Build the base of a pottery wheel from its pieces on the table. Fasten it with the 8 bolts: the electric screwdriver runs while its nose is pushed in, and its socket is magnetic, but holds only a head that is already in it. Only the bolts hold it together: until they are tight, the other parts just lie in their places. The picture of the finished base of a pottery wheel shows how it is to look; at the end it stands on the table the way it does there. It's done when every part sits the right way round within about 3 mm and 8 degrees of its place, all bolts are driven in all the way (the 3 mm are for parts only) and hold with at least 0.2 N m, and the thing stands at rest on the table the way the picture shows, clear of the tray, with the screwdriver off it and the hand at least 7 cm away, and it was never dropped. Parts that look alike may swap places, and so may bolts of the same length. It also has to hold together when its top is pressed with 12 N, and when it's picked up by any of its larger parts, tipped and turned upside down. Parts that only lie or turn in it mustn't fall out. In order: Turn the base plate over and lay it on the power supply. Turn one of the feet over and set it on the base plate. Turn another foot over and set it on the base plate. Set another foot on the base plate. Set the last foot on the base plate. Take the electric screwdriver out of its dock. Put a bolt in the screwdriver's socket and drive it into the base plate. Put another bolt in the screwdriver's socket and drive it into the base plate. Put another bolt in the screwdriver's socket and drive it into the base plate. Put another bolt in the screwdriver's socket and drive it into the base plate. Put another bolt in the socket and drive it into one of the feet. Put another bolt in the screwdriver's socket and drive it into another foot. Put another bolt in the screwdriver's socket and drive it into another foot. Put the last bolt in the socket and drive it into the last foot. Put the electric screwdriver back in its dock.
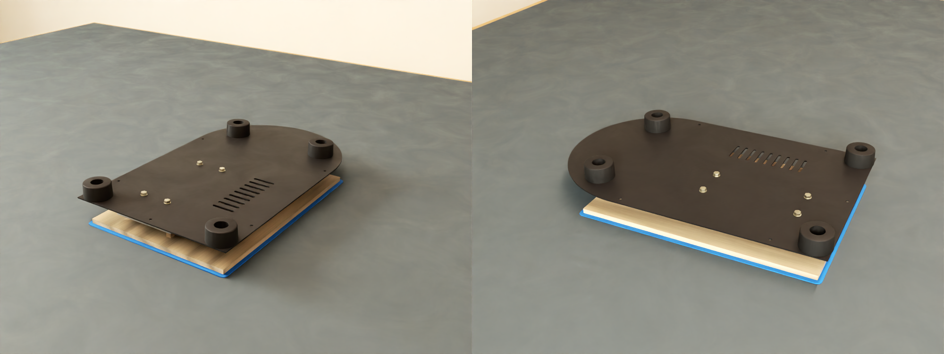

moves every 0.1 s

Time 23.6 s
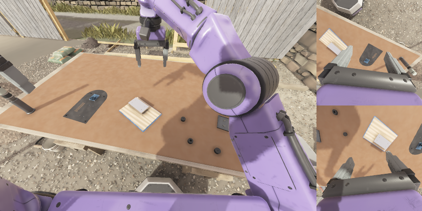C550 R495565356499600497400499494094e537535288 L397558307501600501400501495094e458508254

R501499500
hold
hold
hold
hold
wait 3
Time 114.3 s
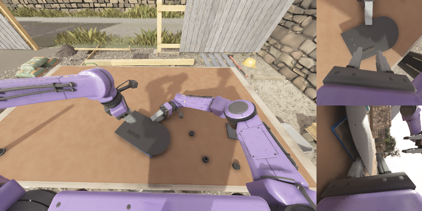C550 R492637331423515438493401485042e576584306 L473604320524596512545500411042e386539269

R512498508
R518496513
R520495514
R518496513
R512497510
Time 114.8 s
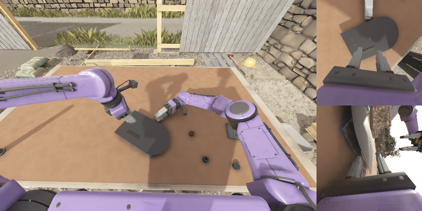C550 R499636336423516438492401485042e577585306 L473604320524596512545500411042e386539269

hold
hold
R501500500
hold
hold
hold
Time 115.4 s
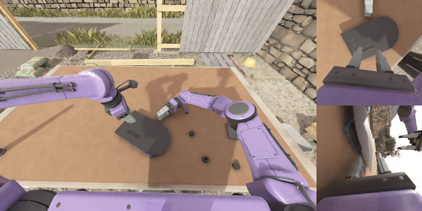C550 R501636337423515438493401485042e577586306 L473604320524596512545500411042e386539269

hold
R500498500 L500498500
R500494500 L500494500
R500487500e500487500 L500487500e500488500
R500480500e499479500 L500480500e500480501
R500473500e498472500 L500474499e500471501
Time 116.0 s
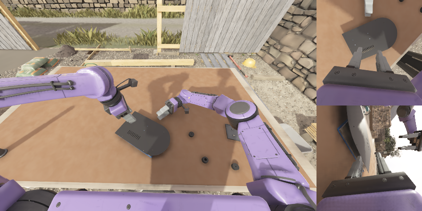C550 R501635337423515438493401485042e578586306 L473603320524596512545500411042e387540269

R500469500e499468500 L500469499e499467501
R500464500e500464500 L500464499e499462501
R500459500e500459500 L500459500e499458501
R500456499e500456499 L500456500e499454502
R500454499e499454499 L500454500e498451504
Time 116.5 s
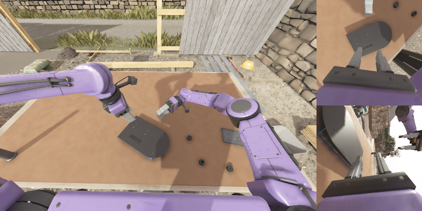C550 R501631337423515438493401485042e578583306 L473599320523596512545500411042e387538267

R500453500e499453499 L500454500e496448506
R500454500e498454499 L500454500e495447508
R500456500e499456498 L500456499e493446510
R500458499e499460498 L500458499e492447512
R500462500e499464498 L499462500e490449514
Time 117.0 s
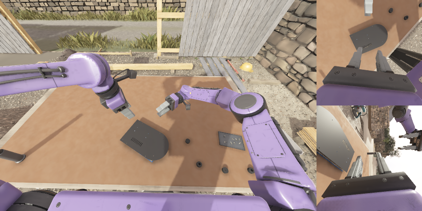C550 R501625337423516438492401485042e578576306 L473593320523597512545500411042e389534265

R500468500e499469498 L499467500e489452516
R500474500 L499474500e489457517
R500480500 L499481499e489463517
R500487500e499488498 L499488499e489471516
Le490479515
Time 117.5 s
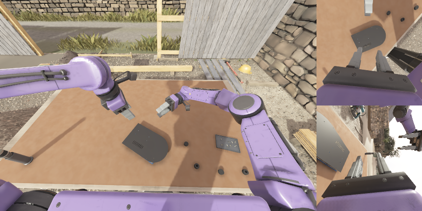C550 R501628337423515438493401485042e577578307 L473597320523597512545500411042e389535266

Re500500498 Le491486513
hold
hold
hold
hold
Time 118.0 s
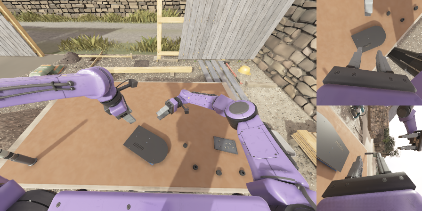C550 R501635337423515438493401485042e577584306 L473603320524596512545500411042e387538269

hold
hold
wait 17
R501501499502499499500
R504503497503497499500
R508507493507493497500
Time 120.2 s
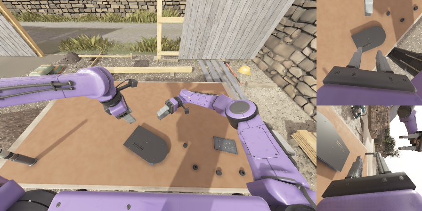C550 R501635337424517438492402483042e577584306 L473603320524596512545500411042e387538268

R514513488511489496500
R520517484516484494500
R526520482520480494500
R531520481522476494500
R534520481524474495500
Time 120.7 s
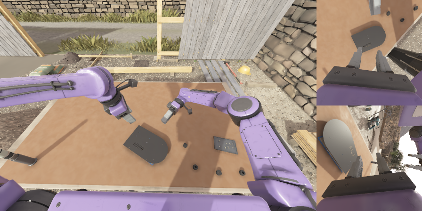C550 R510642331441537428492409460042e577579306 L473603320524596512545500411042e387538268

R537520482525473497504
R539521484525472499500
R539521485525471500497
R537522487525470501500
R534522488526469503500
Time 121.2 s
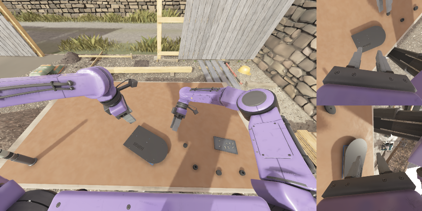C550 R525651324471564429513429431043e581569305 L473603320524596512545500411042e387538268

R533523490526468504500
R531523491526467505500
R530523493526467505500e523488490
R528524494525467506504
R526525495525466506500
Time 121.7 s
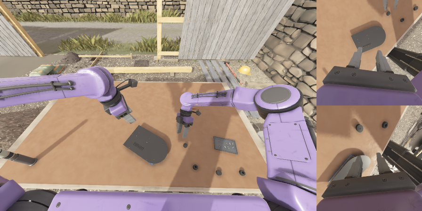C550 R539661321494586449552459425046e590563301 L473603320524596512545500411042e387538268

R524526495525466506500
R521526496525466506497
R518528498525466506500
R515530499525465506500e521505489
R512532500523468505500
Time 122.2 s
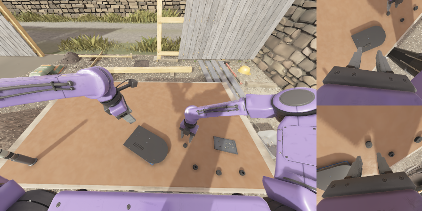C550 R547673320503598483586489450044e599562297 L473603320524596512545500411042e387538269

R508534500520473505500
R505532500514481503500
R502526500508489502500
R501518500
L500500500
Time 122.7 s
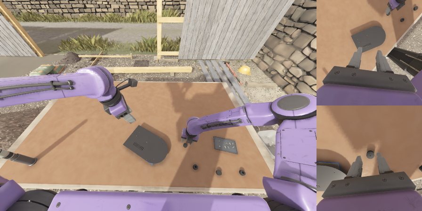C550 R549685320500600502597500474044e601567296 L473602320524596512545500411042e387538268

hold
hold
hold
R500500500
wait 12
R500503498
R499507496
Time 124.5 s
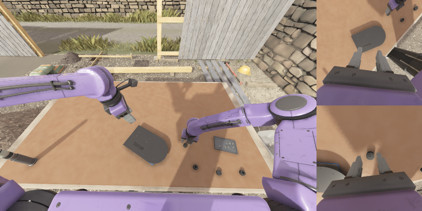C550 R549686320500600502597500474044e601568297 L473602320524596512545500411042e387538268

R499514494e499510502
R499518493
R499519495
R500516497
R500511498
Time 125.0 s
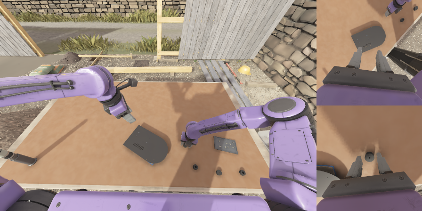C550 R549692318500600502597500474044e599572298 L473602320524596512545500411042e387538268

hold
hold
hold
R500500500500500500494
hold
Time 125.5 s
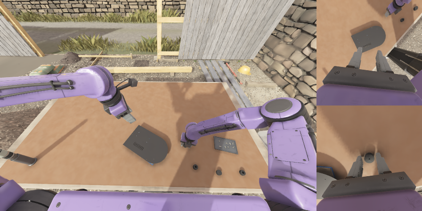C550 R549693318500600502597500474038e599573298 L473602320524596512545500411042e387538268

R500500500500500500480
hold
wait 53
R500498500 L500500501500499500500
R500494500 L502502503497497499500
R500488500499502500500 L504504507493494498500
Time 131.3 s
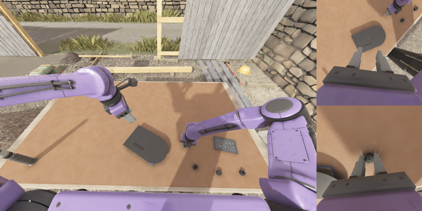C550 R549693318500600502597500474028e599572298 L473602320524596512546500411042e387538269

R499481499495510501500 L507508513485489495500
R497477499489519502500e508491494 L511512518479483493500
R495477497483529504500 L515517522472478492500
R494480497479536504500 L518521523469475492500
R493482497477539504500 L520524523467474493500
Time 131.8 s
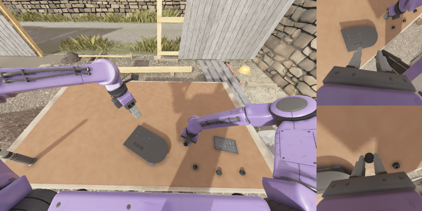C550 R548684317496599487585497448028e602569296 L477608327532594489564470430042e394539279

R493484498476540503500 L523527521466474493500
R492484499475540502500e504509499 L525529519465474494500
R492485500474539501500 L528531517465473495500
R492486501473538500500 L531533515464473496500
R492487502472538500500 L533535514464474496504
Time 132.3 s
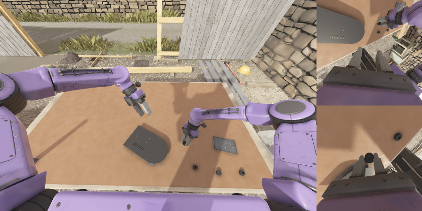C550 R545679316478589460545473415028e603573296 L487622334549578460579441481042e407549296

R492486503472537499500 L534536514464474496500
R491486504471536499500 L534537513464474497500
R492487504470535498500 L535538512463474497497
R492487505469534498500 L537538512463474497500
R492487506469534498500 L537538511462475497500
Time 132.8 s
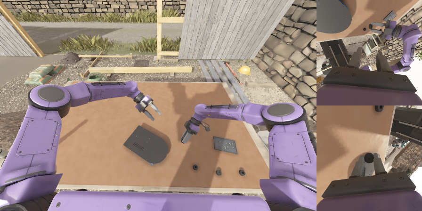C550 R542673317455569444499437422028e602578297 L500638339569549447572444542043e419569307

R492488508468533498500e501518499 L537539511462475497500
R492489508467532499500 L536541510462475497500
R492489509467531499500 L535540509464476497500e525557497
R492488510466530499500e502517496 L534535506469479497500
R492489510466529500500 L532528501476484498500
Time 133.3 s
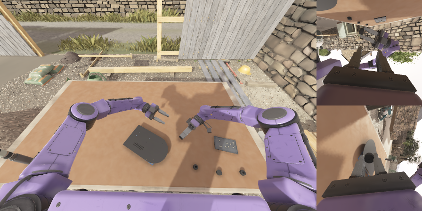C550 R538667321430544444470410467028e602583296 L516654341587520455548476584043e430593308

R492491510465528501500 L527520497486490499500
R492491511465528501500 L520510496
R492490513465527502500 L511504497
R492490513465527503500
R493491513466526504500
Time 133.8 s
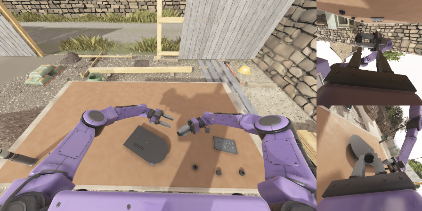C550 R534664326410518461470409527028e604591294 L523659340591513461541486590043e435599307

R494492513466526505500 L500500500
R494492514466525506500
R494492515466524508500
R493493515466524509500
R494493515467524511500
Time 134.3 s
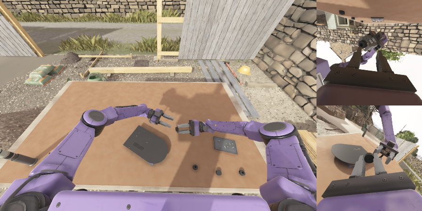C550 R531660331401499489492430571028e609595289 L523659340591514461541486590043e435599307

R495494513468524512500
R496494513469523512500
R496496512472521512500
R496497510476518511500
R497498507482514509500
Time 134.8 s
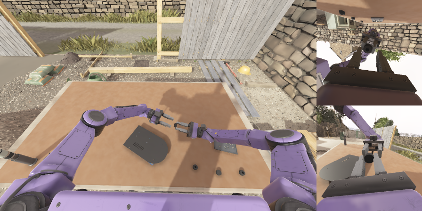C550 R529658338405485527530473591028e613598283 L523659340591514461541486590043e435599307

R498498505488509506500
R499499503494505503500
hold
R500500500
hold
